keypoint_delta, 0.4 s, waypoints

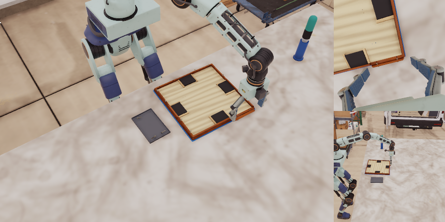R 310 1068 858, 0 100 0, 86 0 51, 131. Base. Camera 1099, -1 78 63, 100 1 0

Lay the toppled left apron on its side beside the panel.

R498519496506500503493500496 B500500500
